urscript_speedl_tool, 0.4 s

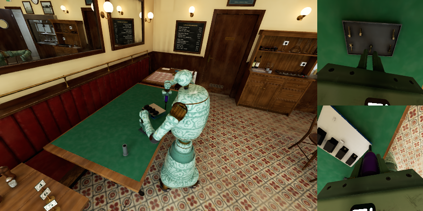R 130 790 1453, 0 100 0, 99 0 14, 37. L -110 962 1073, 0 100 1, 65 1 -76, 15. Base. Camera 996, 2 52 86, 100 -4 0

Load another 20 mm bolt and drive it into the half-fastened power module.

speedl(in_tool([-0.001, -0.002, 0.002, 0.00, 0.00, 0.00]), a=5) # right
rq_move(192) # right
speedl(in_tool([0.000, 0.001, 0.010, 0.00, 0.00, 0.00]), a=5) # left
rq_move(220) # left
set_base([0.000, 0.000, 0.000])
